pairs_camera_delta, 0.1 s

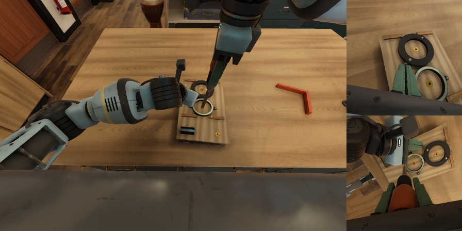R 107 -105 313, -3 51 86, 27 -82 50, 37. L 62 -91 492, 39 -18 90, 85 44 -28, 2. Base. Camera 453, 0 -51 -86

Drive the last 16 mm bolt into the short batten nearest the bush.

R: position x=-41 y=-18 z=-16 rotation rx=+0.2 ry=+0.0 rz=+0.0 grip=-36 | L: position x=-29 y=+8 z=-18 rotation rx=+8.5 ry=+6.9 rz=-1.2 grip=-2 | base forward=+0 left=+0 turn_left=+0.0
